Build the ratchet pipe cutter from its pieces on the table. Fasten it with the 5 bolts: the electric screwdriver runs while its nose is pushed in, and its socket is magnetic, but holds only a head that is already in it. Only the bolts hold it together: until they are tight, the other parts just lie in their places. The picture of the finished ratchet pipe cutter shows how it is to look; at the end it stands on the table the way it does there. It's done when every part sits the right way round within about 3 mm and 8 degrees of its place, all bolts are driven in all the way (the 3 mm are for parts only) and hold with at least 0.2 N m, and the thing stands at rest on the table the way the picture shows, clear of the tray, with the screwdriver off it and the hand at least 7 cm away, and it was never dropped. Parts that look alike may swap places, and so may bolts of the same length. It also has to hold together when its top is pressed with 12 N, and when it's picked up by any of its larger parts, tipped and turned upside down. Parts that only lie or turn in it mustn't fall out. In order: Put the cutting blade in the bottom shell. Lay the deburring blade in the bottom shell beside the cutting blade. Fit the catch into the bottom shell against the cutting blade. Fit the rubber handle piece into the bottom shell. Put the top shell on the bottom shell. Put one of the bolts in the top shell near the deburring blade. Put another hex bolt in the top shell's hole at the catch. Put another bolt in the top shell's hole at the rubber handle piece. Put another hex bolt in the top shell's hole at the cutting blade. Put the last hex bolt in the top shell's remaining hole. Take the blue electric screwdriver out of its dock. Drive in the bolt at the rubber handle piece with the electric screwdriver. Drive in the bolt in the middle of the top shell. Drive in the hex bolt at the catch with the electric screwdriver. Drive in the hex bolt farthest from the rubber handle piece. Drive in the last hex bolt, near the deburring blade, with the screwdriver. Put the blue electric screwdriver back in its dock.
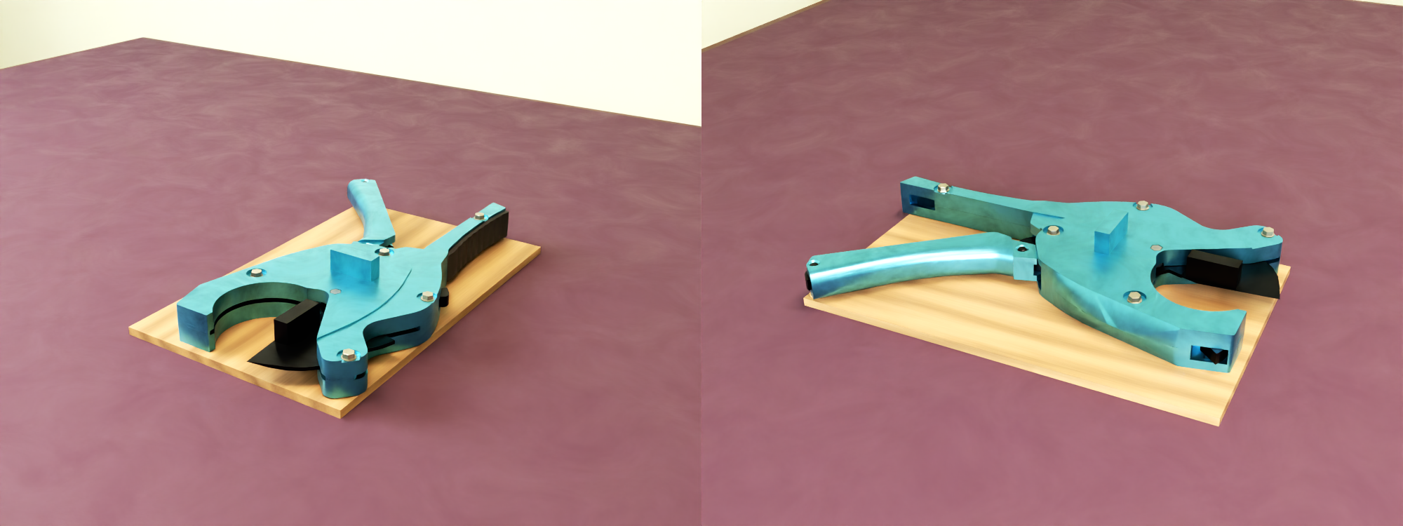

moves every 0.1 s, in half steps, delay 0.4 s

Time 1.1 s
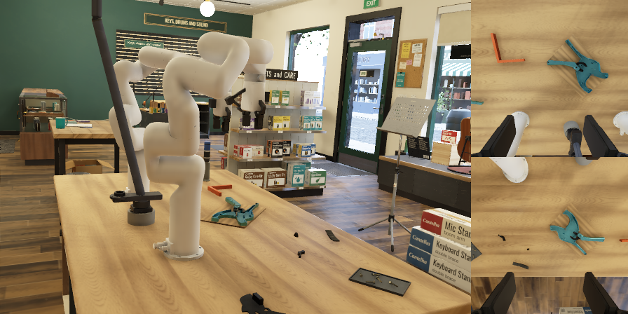C510 R518538637500600500458500591089e473495544 L488550709500600500542500409089e383493727

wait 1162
R501502496500504500500
R500508484500516500500
R500516468500530500494
R501526452500544500500
R501528446500550500479
R501524452500546500500
R502520460500538500478
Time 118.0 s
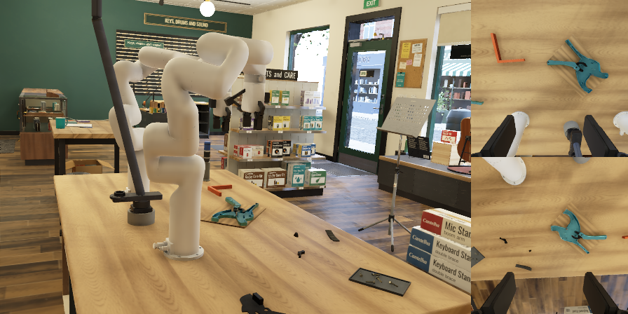C510 R518540634500600500469500595089e471497541 L488550709500600500542500409089e383493727

R502516468500532500500
R502514472500528500474
R502514472500528500500
R503516464500536500483
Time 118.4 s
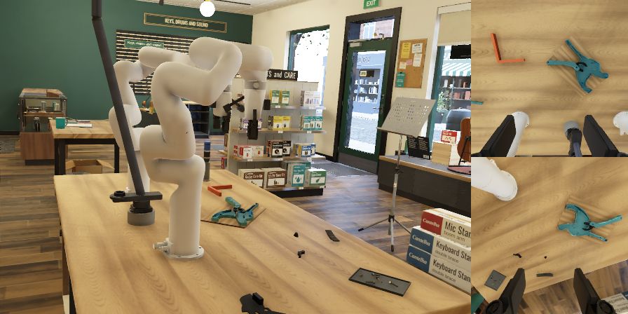C510 R518545624500600500500500600066e467500534 L488550709500600500542500409089e383493727

R501524452500548500500
R500528439500556500500
R501530434500560500500
R503532432500562500500
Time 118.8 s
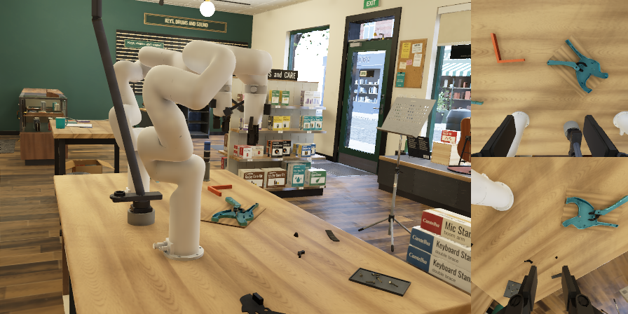C510 R519549616500600500527499596030e460503529 L488550709500600500542500409089e383493727

R503534434500562500500
R501534434500564500500
R501532437500562500500
R501534436500562500500
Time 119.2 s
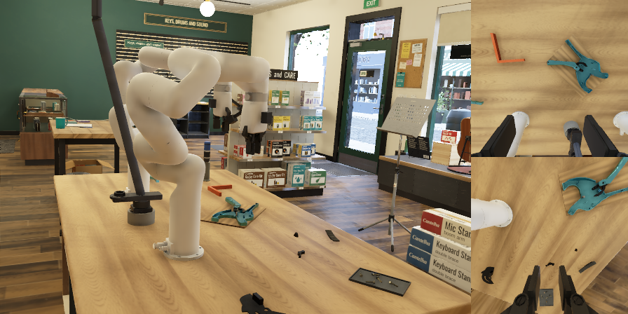C510 R519555603501600501566499575027e449509525 L488550709500600500542500409089e383493727

R501536434500562500500
R501534432500564500500
R501532432498564502500e448520527
R503530432498562500500
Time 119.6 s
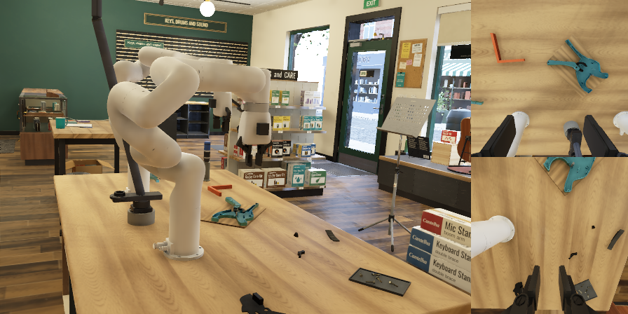C510 R519562590501600501591499541027e438514525 L488550709500600500542500409089e383493727

R501532434500560500500
R503532434500562500500
R501534434500564500500
R501534436498562500500
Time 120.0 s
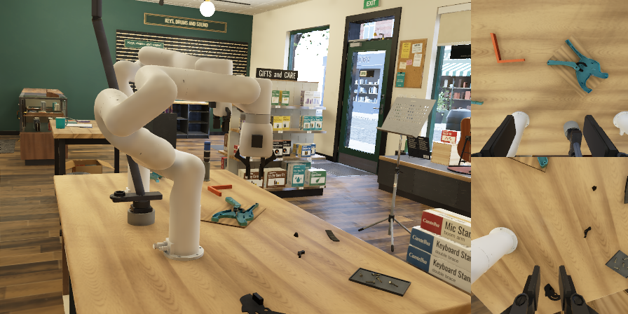C510 R520570575500600500600500494027e425519529 L488550709500600500542500409089e383493727

R501534437498562500500
R499536435500562500500
R499532435500562498500
R499534433498564500500
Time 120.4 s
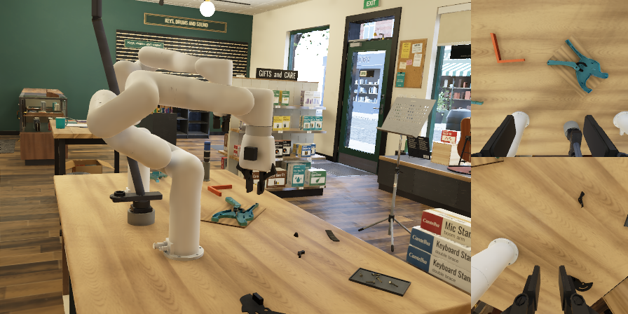C510 R520578559500600501582500443027e415521542 L488550709500600500542500409089e383493727

R503532436498562500500
R503532436498562498500
R503530434498562498500
R505532434500562500500e539462522
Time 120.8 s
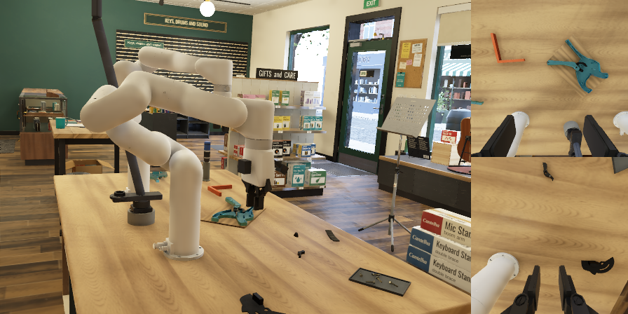C510 R520585544500600501546501411027e414517554 L488550709500600500542500409089e383493727

R505532432500564500500
R503534432498564500500
R505534436498560500500
R505534436498562500500
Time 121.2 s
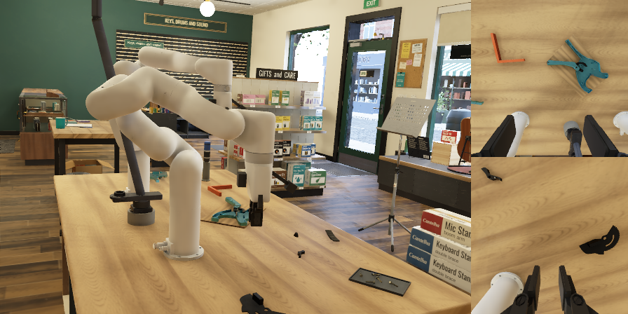C510 R520592530500600501501501400027e421508561 L488550709500600500542500409089e383493727

R505532434498564498500
R505532432498564498500
R505532432500562500500
R505540438500558500500
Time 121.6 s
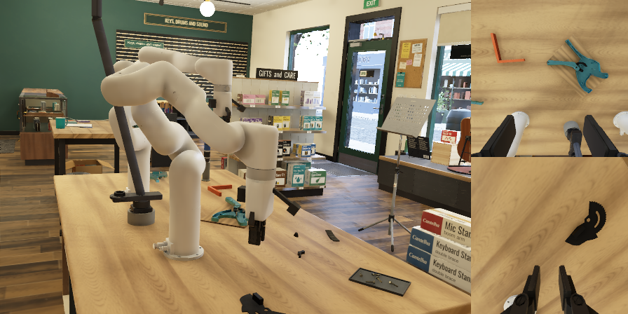C510 R521599518500600501460501408027e431501563 L488550709500600500542500409089e383493727

R504556454498544500500
R504566472498526500500
R504558488498512498500
R503542496
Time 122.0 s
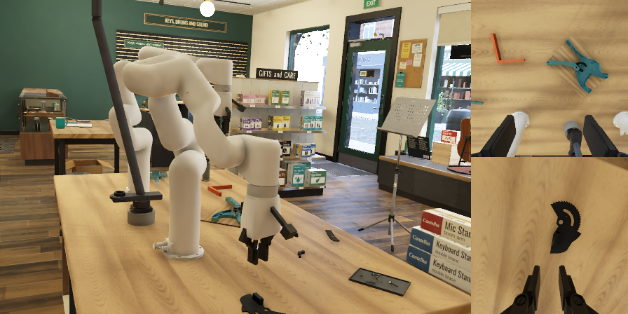C510 R521606503500600501422501438027e448494562 L488550709500600500542500409089e383493727

R502522500
R502504500498498500500
hold
R502500500
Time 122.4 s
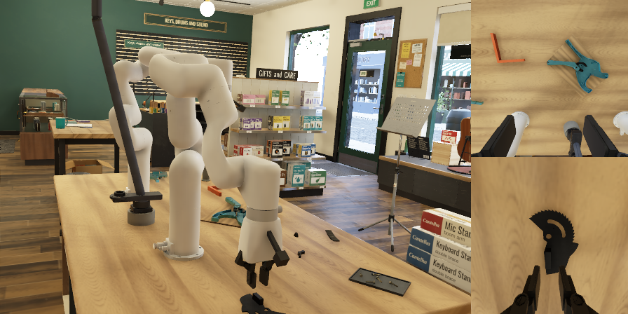C510 R522619498501600501412501453027e467492559 L488550709500600500542500409089e383493727

hold
hold
hold
hold
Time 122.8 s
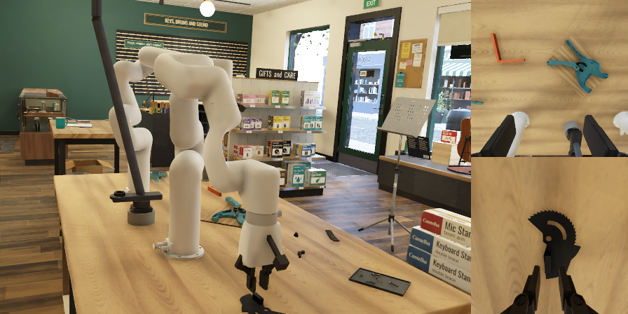C510 R522620498501600500412501452027e471492559 L488550709500600500542500409089e383493727

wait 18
R500500500500500500496
R500508500
R502522498500500500493
R502532500
R504532499
R502524500
R500512500
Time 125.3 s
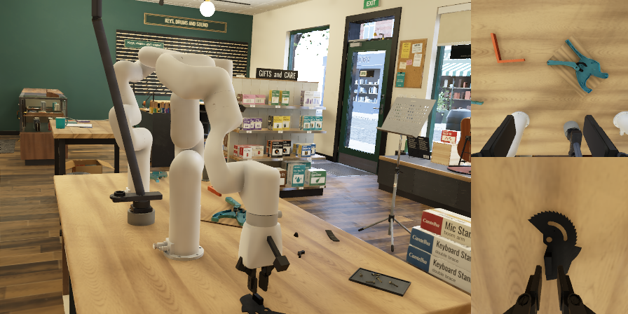C510 R522621498501600501412501452020e472492559 L488550709500600500542500409089e383493727

hold
R500500500498500500480
hold
hold
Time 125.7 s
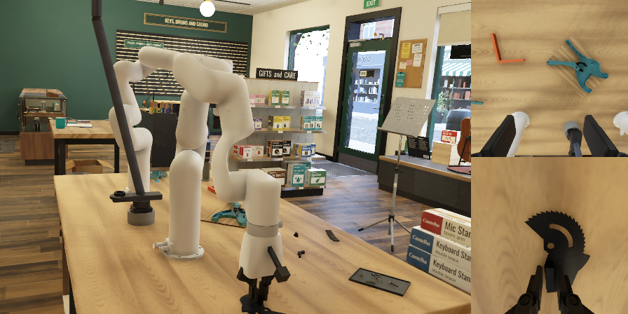C510 R522627498501600501412501452020e483493559 L488550709500600500542500409089e383493727

hold
R500500500
hold
hold
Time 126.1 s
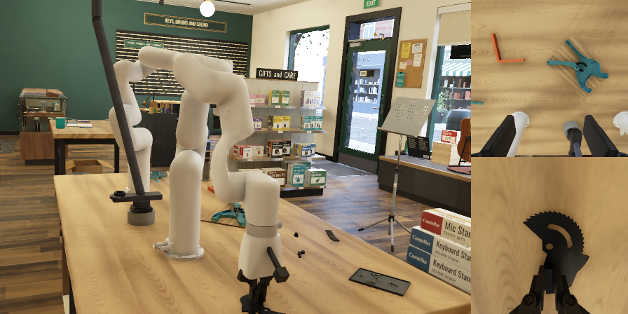C510 R522627498501600500412501452010e483493559 L488550709500600500542500409089e383493727

hold
hold
hold
hold
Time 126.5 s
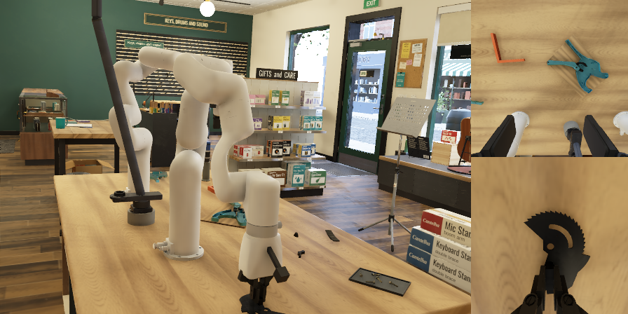C510 R522627498501600500412501452010e483493559 L488550709500600500542500409089e383493727

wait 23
R500498500
R502482500 L498510514500496500500
R504462499 L498522530500492500494
R504440501502498500500 L497534550500484500500
R501424508502494500500 L495542562500480500480
R496426528500486500500 L493546564500480500500
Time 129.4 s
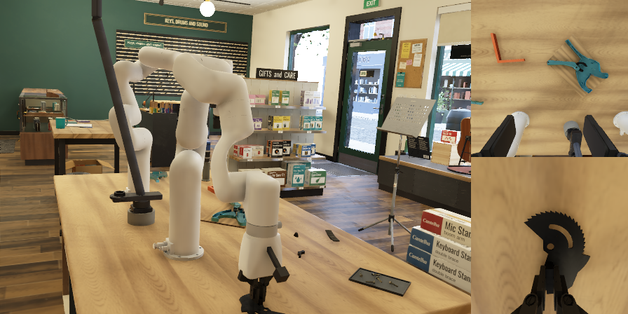C510 R522627498501600500412500452010e483493559 L488550709500600500542500409089e383493727

R492440557500476502500 L493540553500484498476
R489454579500466502500 L493536548500486498500
R490466587500460502500 L496530542500488500479
R491474598502456502500 L495536548500486500500
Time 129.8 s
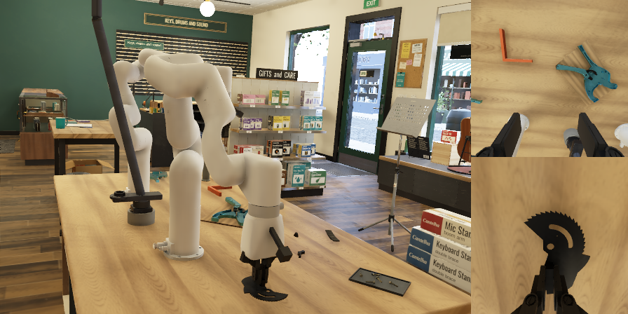C510 R523614499501600500414501450010e464492558 L487558720499600500553500415073e381494727

R490478600502456500500e410546508 L495544562500480500500
R488480599502456500500 L494550570500478500500
R488482603500456500500 L494554576500476500500
R486486601500456502500 L494552576500478498500
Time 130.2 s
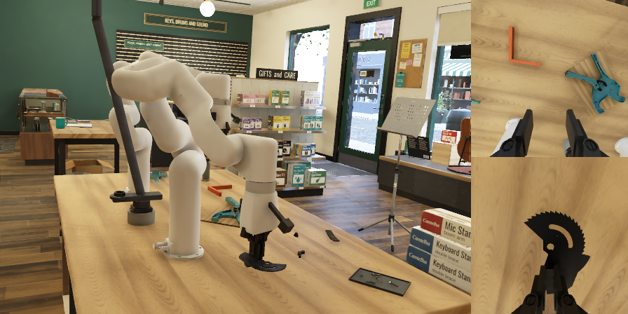C510 R521604519501600500433500426010e434499564 L485567732500600500563500422040e379494727

R486488601502456502500 L494550574502478498500
R488488603502454502500 L495540562502482498500
R488488603502454500500 L498530544500488500500
R488490603504456501500e485538431 L499516522500494500500
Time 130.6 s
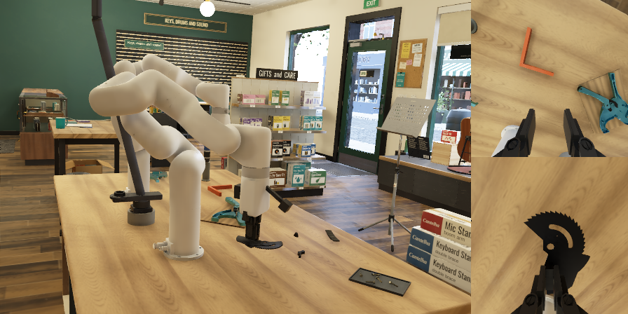C510 R518600540501600499459499409010e417512564 L484578748500600499575500434041e382493726

R488492603504456503500 L499506508
R486494603502456502500
R486498601502456500500
R486502601502456500500
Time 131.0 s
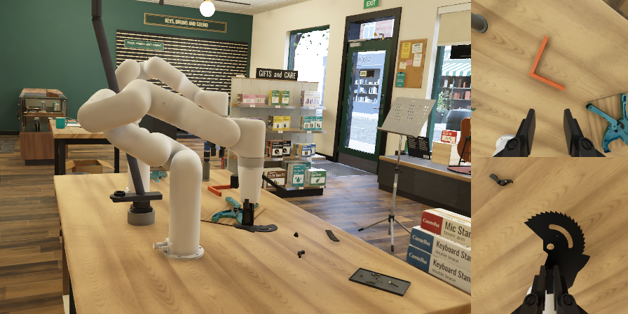C510 R515598562502600499491500400010e409523553 L483585758499600499582500442041e387492726

R486506603502454502500
R485504605502454502500
R488504603504456501500
R490504602504456501500
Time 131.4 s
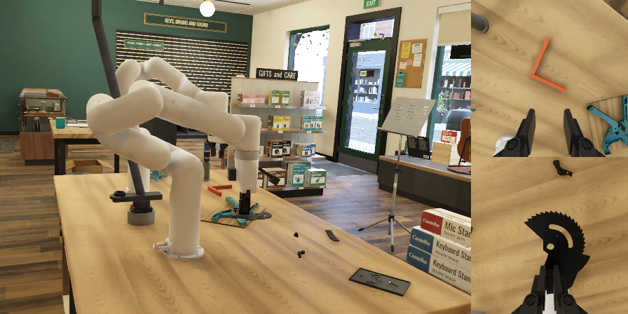C510 R513597584501600499524499403010e417521538 L483585758500600500582500442041e387492726

R486506599502456500500
R486508603502454500500
R488512601502454500500
R490514604502454500500
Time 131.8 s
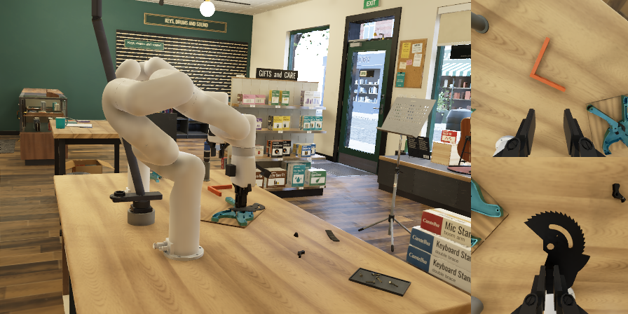C510 R510598603501600500550499414010e431511535 L483585758500600500582500442041e386492726

R488514601502456500500
R488520599502458500500
R487530593502460500500
R488544571502470500500
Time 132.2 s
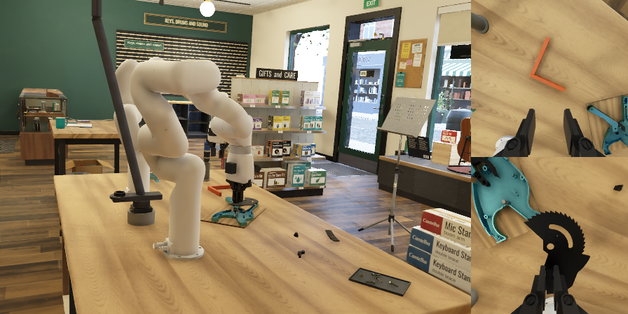C510 R508600625500600499576499436010e450498543 L483585758500600500582500442041e386492726

R492558545502480500500
R495560522
R497550510
R500530502502498498500
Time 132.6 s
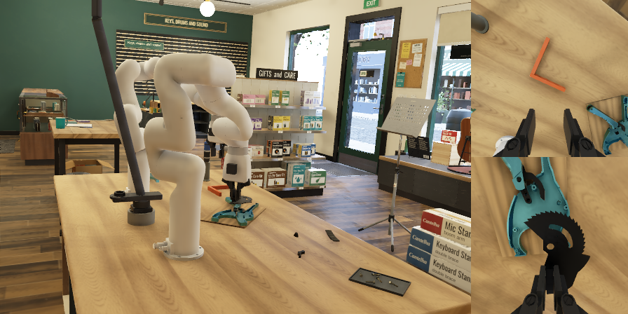C510 R506607646500600499593500463010e466491566 L483585758500600500582500442041e386492726

R500512500
hold
hold
hold
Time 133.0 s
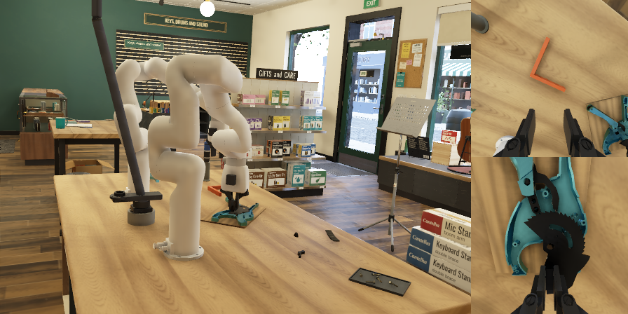C510 R505616649500600500594500466010e470491574 L483585758500600500582500442041e386492726

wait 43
R498500500502504500500
R496498499502510500500
R496498499502512500500
hold
R500500498
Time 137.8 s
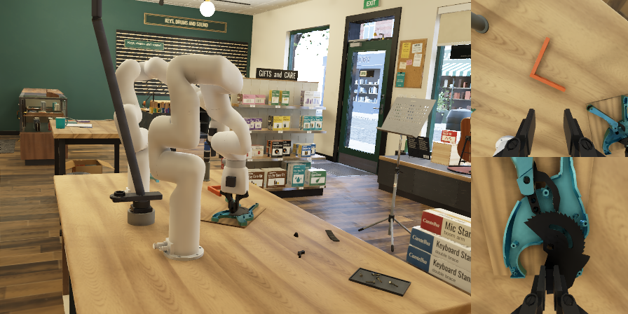C510 R505617649501600501594500467010e470491575 L483585758500600500582500442041e386492726

hold
hold
hold
hold
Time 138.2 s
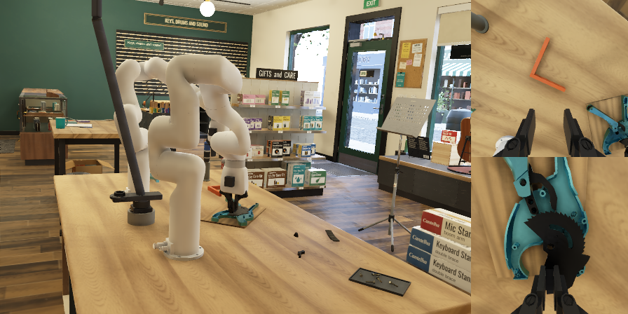C510 R505617649500600502592500461010e470491574 L483585758500600500582500442041e386492726

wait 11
R500498500498500500500
R500498502496500499500
hold
hold
hold
hold
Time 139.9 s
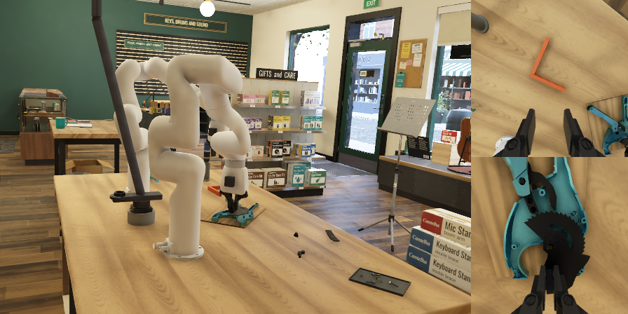C510 R505617649500600500592500461010e470491575 L483585758500600500582500442041e386492726

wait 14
R500500500
R500502500
R500504500
R500504500
R500504500
R500506500
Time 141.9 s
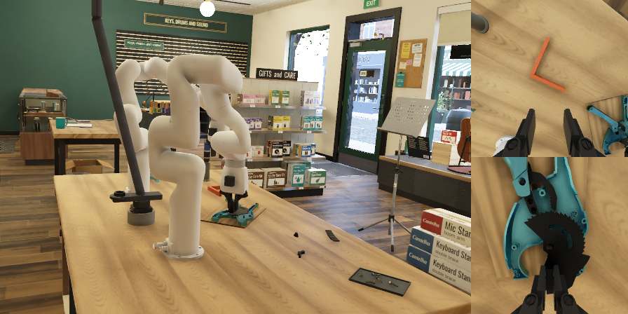C510 R505617649500600500592500461010e470491575 L483585758500600500582500442041e386492726

R500506500
R500504500
R500502500
R500504500
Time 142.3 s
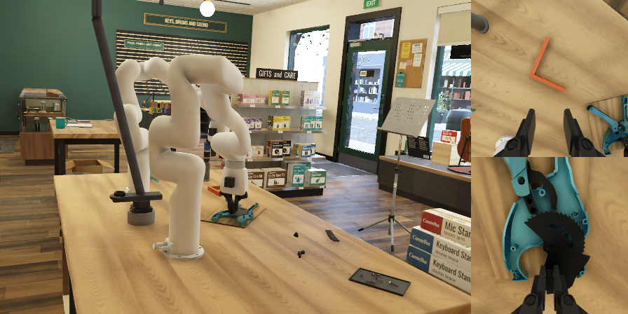C510 R505618649500600500592500461010e471491576 L483585758500600500582500442041e386492726

R500504500
R500504500
R500504500
R500504500
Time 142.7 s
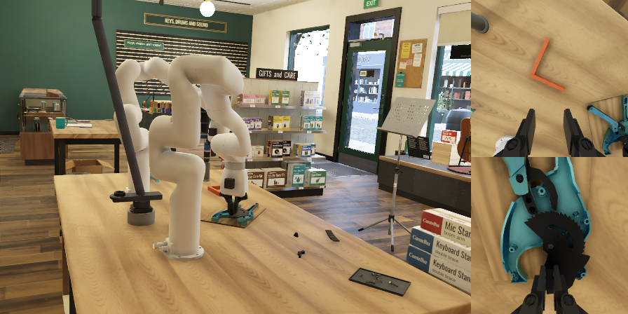C510 R505619649500600500592500461010e471491577 L483585758500600500582500442041e386492726

R500504500
R500504500
R500504500
R500504500
